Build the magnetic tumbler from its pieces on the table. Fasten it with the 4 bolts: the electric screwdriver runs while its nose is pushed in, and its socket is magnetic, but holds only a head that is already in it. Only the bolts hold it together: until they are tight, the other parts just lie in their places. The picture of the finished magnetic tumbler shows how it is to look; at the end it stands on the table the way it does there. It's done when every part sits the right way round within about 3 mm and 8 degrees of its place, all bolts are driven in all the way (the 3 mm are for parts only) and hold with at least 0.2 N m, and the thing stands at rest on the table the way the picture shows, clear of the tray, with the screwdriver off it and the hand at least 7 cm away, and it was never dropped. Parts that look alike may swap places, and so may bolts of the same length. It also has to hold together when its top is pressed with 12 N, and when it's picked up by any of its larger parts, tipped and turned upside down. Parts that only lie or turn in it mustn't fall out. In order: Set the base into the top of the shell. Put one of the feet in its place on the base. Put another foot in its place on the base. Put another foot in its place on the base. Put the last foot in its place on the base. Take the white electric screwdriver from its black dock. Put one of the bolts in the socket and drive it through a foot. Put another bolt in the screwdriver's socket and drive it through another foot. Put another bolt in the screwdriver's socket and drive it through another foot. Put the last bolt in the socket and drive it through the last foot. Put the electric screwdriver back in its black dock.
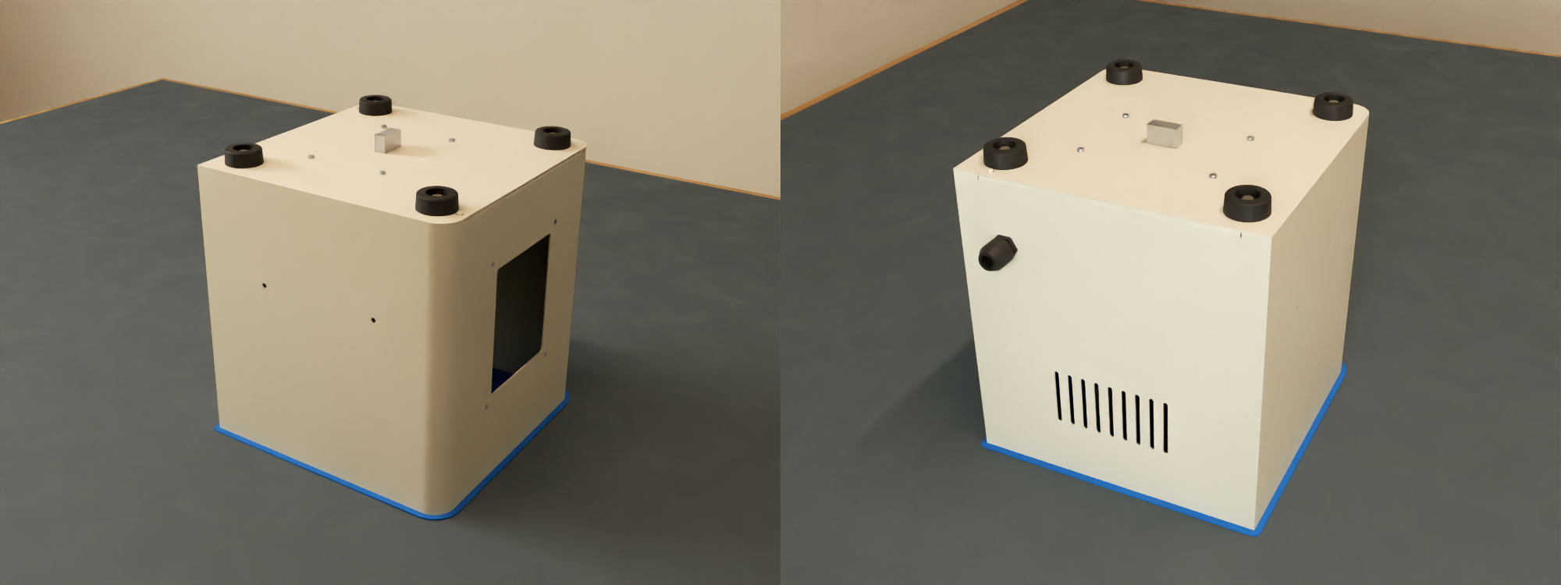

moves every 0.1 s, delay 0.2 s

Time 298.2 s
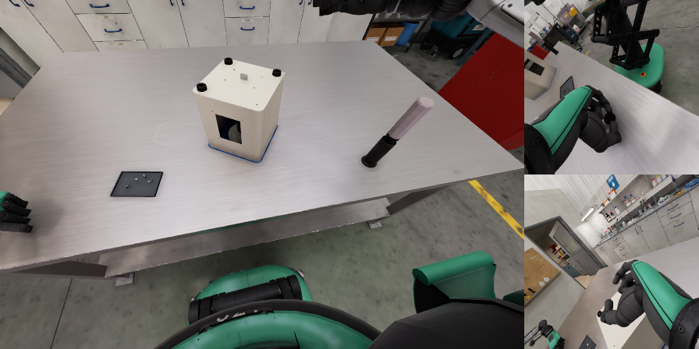C557 R520519356406526478475492596020t517522607i517571608m507544574r490540566l479539559e620527276 L364610276500600500401500512009t518471606i518438608m506455566r490458558l479459553e376537214

hold
L500498500
R500498499 L501495500
R500495498498500500500 L504488500499499499500
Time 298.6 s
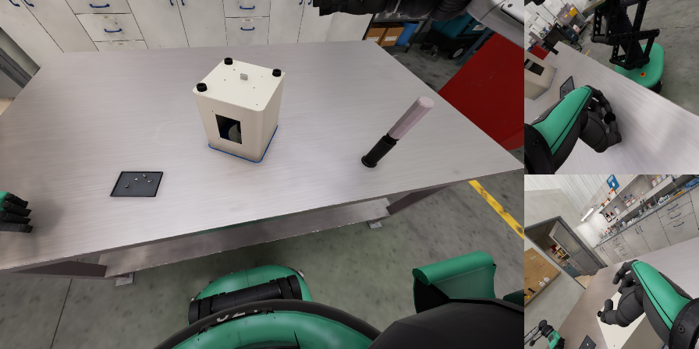C557 R520519356406526478475492596020t517522607i517571608m507544574r490540566l479539559e620527276 L364610276500600500401500512009t518471606i518438608m506455566r490458558l479459553e376537214

R501493495496501500500 L508479500497497498500
R501492491493502500500 L512470502494494497500
R501492487490502500500 L517463505491491495500
R500493484487502500500 L523460507488488494500
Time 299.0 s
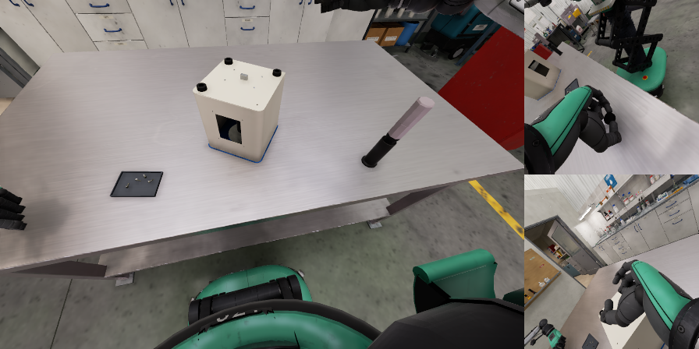C557 R520516353406524478477500597020t517522607i517571608m507544574r490540566l479539559e620526275 L368599277504600494400504506009t518471606i518438608m506455566r490458558l479459553e376535213

R499494480483503500500 L528460509485486493500
R498495478481504500500 L530462510484485491500
R497496476479504499500 L532463512484484491500
R495498476478504499500 L534464514483484491500
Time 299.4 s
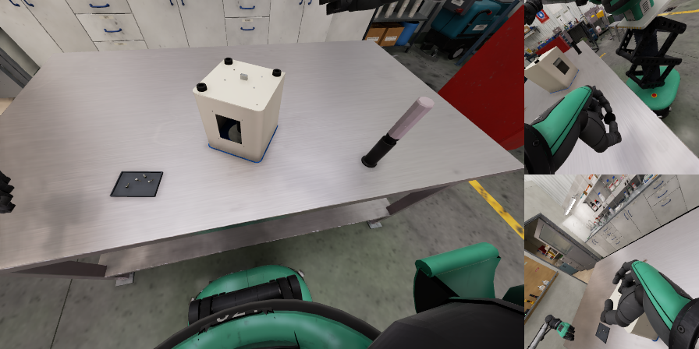C557 R519513346405519477481521596020t517522607i517571608m507544574r490540566l479539559e623525270 L379584280516596477402513486009t518471606i518438608m506455566r490458558l479459553e376535215

R494499476478505500500 L536465516483484491500
R494501477478505500500 L536467517483484491500
R492503478478504500500 L536468518484484491500
R489505480478504500500 L536469519484484492500e500497507
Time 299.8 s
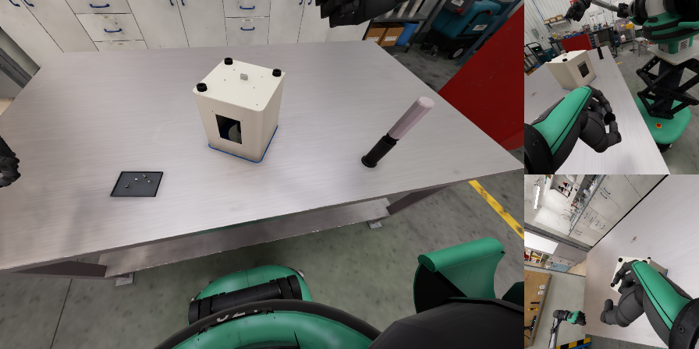C557 R517513335403513479488551585020t517522607i517571608m507544574r490540566l479539559e624524267 L395568286535585460410518460009t518471606i518438608m506455566r490458558l479459553e376535219

R486508484478504500500 L537471521484483492500
R483510489478504500500e495495511 L538472522484483491500
R481511495478504500500 L538474522484484491500
R481513499478504499500 L538476523484484491500
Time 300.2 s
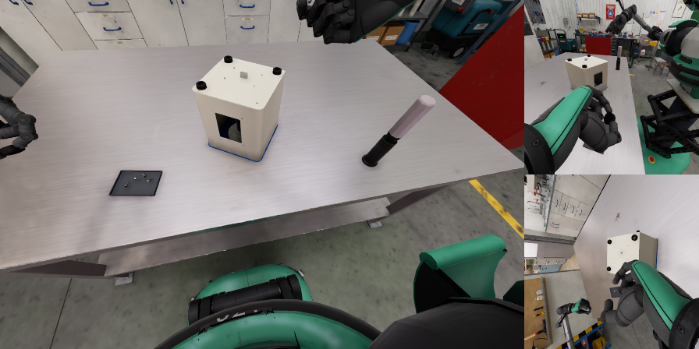C557 R511516328402506483493576565020t517522607i517571608m507544574r490540566l479539559e623523270 L412555295555569453425516436009t518471606i518438608m506455566r490458558l479459553e377534222

R482514504477504499500 L537480525483483491500
R483512509478504500500 L537480527483483491500
R483511511478504500500e486495521 L538482528484483492500
R484511511478504500500 L538483528484483492500
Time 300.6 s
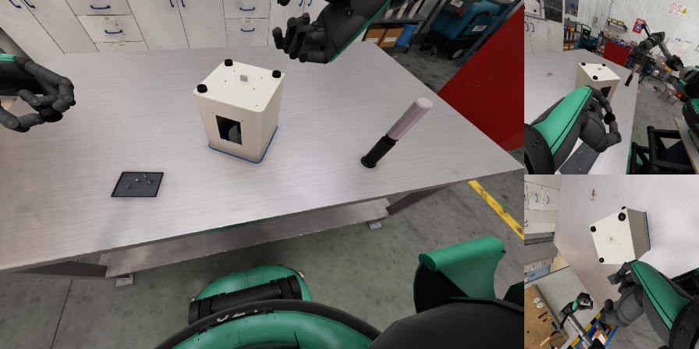C557 R503522330401502487497593536020t517522607i517571608m507544574r490540566l479539559e618523279 L429545306574548453444506417009t517471606i518438608m506455566r490458558l479459553e377535226

R484509511479505500500 L538485528484483492500
R484511512478505500500 L538488529484483491500
R483509514478505500500 L538487530484483491500
R483509514479504500500 L538489531484483492500
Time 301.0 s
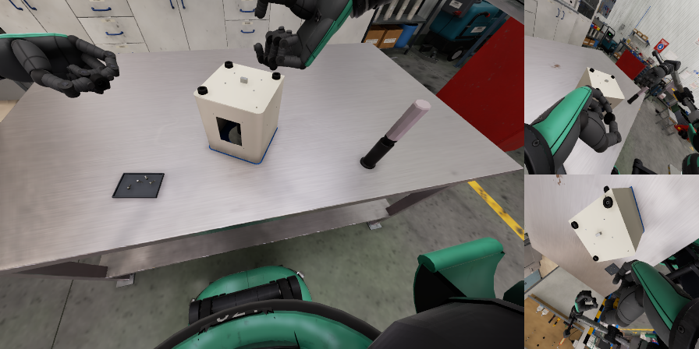C557 R496527336400499494499600504020t517522607i517571608m507544574r490540566l479539559e610522288 L445538319589528464465490407009t517471606i518438608m506455566r490458558l479459553e379536232

R483508514480504500500e481497518 L539492532484483492500
R484508513481504499500 L540495532485483492500e507495522
R486506512484504499500 L539497533486485493500
R487503509487503500500 L535496530489487495500
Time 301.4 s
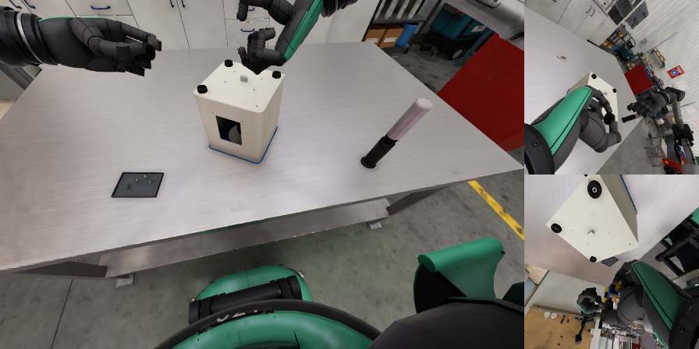C557 R489530342400500500500596473020t517522607i517571608m507544574r490540566l479539559e602520296 L463533333598509481484470406009t517471606i518438608m506455566r490458558l479459553e381535241

R489504506490502500500 L530500524491490496500
R491502503494501501500 L523500517494493498500
R494501502497501500500 L515501509
L508501504500498500500
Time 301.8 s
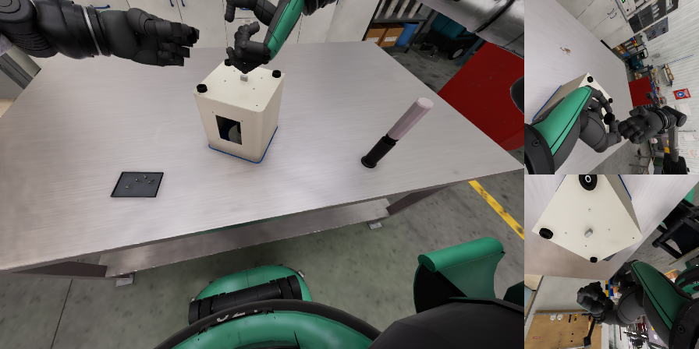C557 R484532345400500503499591458020t517522607i517571608m507544574r490540566l479539559e596521300 L476531345600500494495458409009t517471606i518438607m506455566r490458558l479459553e386532250

R498499500 L504500501
L502500500
R499500500
hold
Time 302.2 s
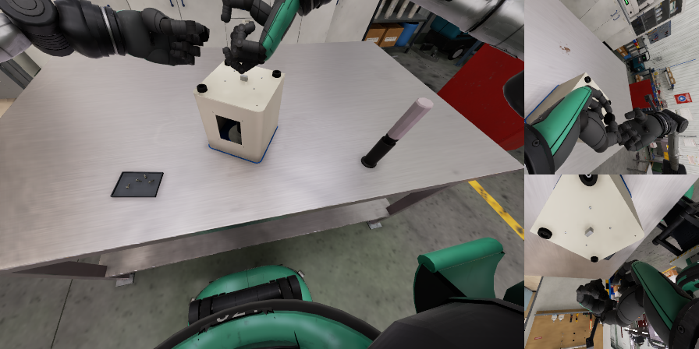C557 R483532345400501504499591458020t517522607i517571608m507544574r490540566l479539559e595521301 L478532346600500496496458409009t517471606i518438607m506455566r490458558l479459553e387531252

Lt500499500
hold
hold
hold
hold
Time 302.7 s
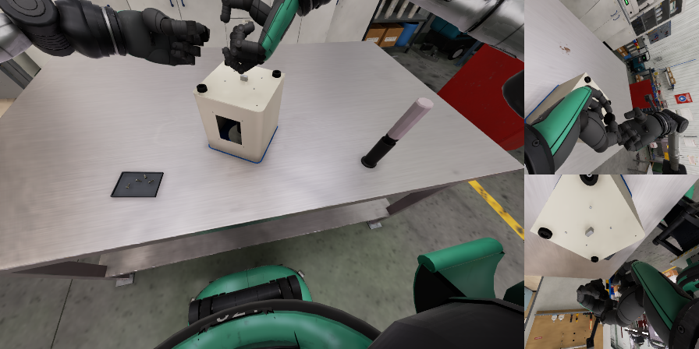C557 R483532345400501504499591458020t517522607i517571608m507544574r490540566l479539559e595521301 L478532346600500496496458409009t518471607i518438607m506455566r490458558l479459553e387531252

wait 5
Lt499498499
hold
hold
hold
hold
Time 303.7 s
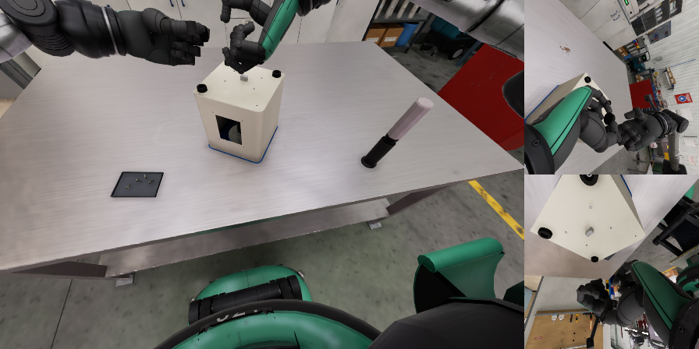C557 R483532345400501504499591458020t517522607i517571608m507544574r490540566l479539559e595521301 L478532346600500496496458409009t517471607i518438608m506455566r490458558l479459553e387531252

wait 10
Li501504498
hold
hold
hold
hold
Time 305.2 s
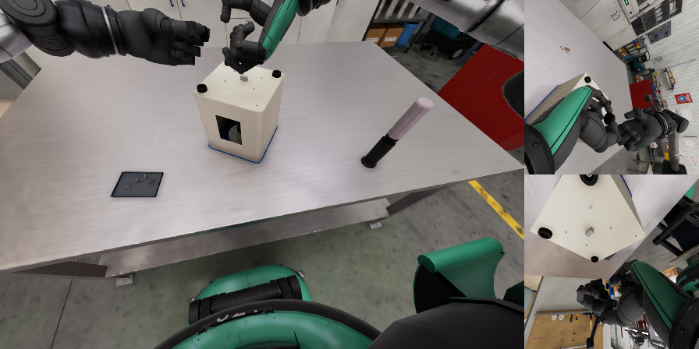C557 R483532345400501504499591458020t517522607i517571608m507544574r490540566l479539559e595521301 L478532346600500496496458409009t517470607i518438608m506455566r490458558l479459553e387531252

hold
hold
Li500504498
Lt500499498
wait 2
Lt500499500
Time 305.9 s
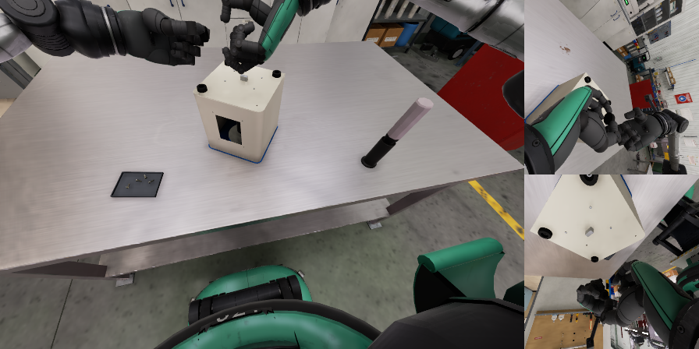C557 R483532345400501504499591458020t517522607i517571608m507544574r490540566l479539559e595521301 L478532346600500496496458409009t517470606i518438608m506455566r490458558l479459553e387531252

hold
hold
hold
hold
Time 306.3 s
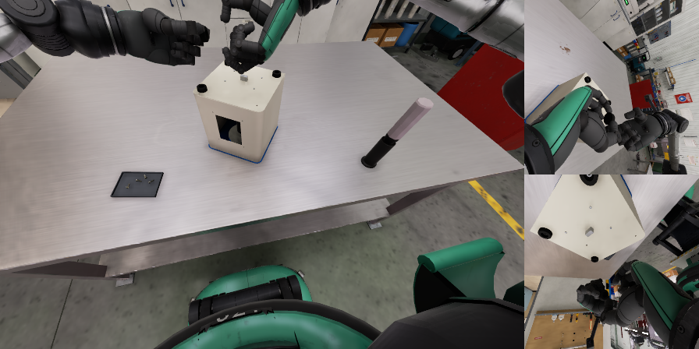C557 R483532345400501504499591458020t517522607i517571608m507544574r490540566l479539559e595521301 L478532346600500496496458409009t518470607i518438608m506455566r490458558l479459553e387531252

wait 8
R497500500
R494500499
R488501499
R484501500
R483501500
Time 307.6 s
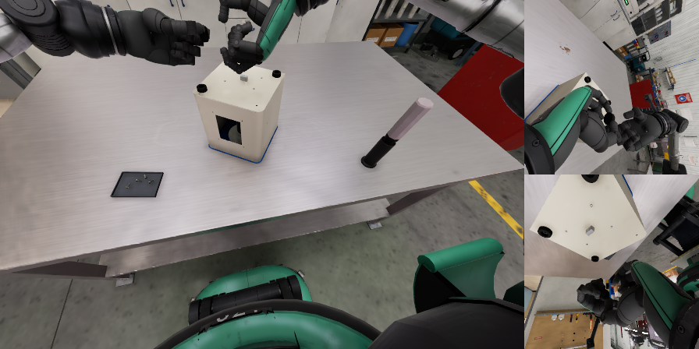C557 R481532345400500504499591458020t517522607i517571608m507544574r490540566l479539559e593521302 L478532346600500496496458409009t518470607i518438608m506455566r490458558l479459553e387531252

R486500500
R490500500
R495500501
R498500500
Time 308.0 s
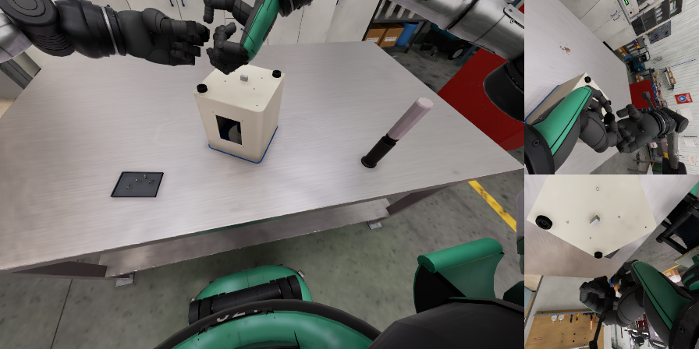C557 R474533345400501503499591458020t517522607i517571608m507544574r490540566l479539559e589520304 L478532346600500496496458409009t518470607i518438608m506455566r490458558l479459553e387531252

hold
hold
hold
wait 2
Rt500505500i500495500
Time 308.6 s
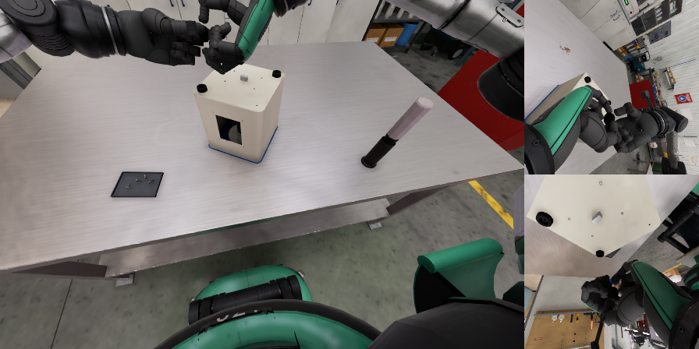C557 R473533345400501504499591458020t517522607i517571608m507544574r490540566l479539559e588521304 L478532346600500496496458409009t518470607i518438608m506455566r490458558l479459553e387531252

hold
Ri500495500
Ri501495500
Rt500499500i501495500
Rt500497500i501495500
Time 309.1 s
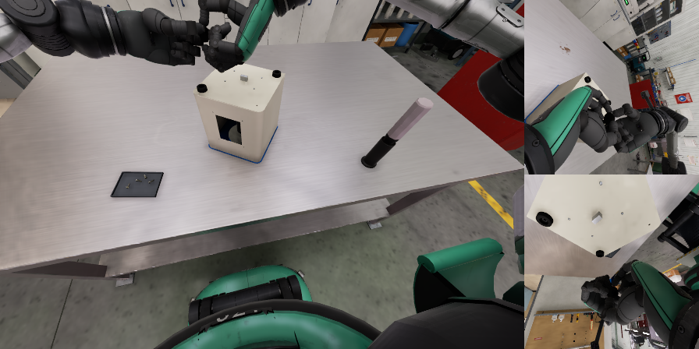C557 R473533345400501504499591458012t517527607i518564608m507544574r490540566l479539559e588521304 L478532346600500496496458409009t518470607i518438608m506455566r490458558l479459553e387531252

Ri500495500
Rt500502499i500498499l500501500
Rt500505499i500498498m500500497r500500497l501501498
Rt501505499
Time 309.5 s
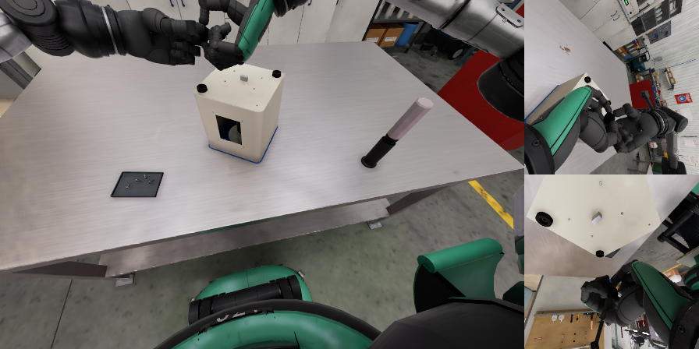C557 R473533345400501504499591458012t517526606i518561608m507544574r490540566l479539559e588521304 L478532346600500496496458409009t518470607i518438608m506455566r490458558l479459553e387531252

Rt501504499i501496498m500500497r500500497l501500497
Rm500500497r500500497
Rt500502499m500500497l500500498
Rm500500497r500500497l500500498
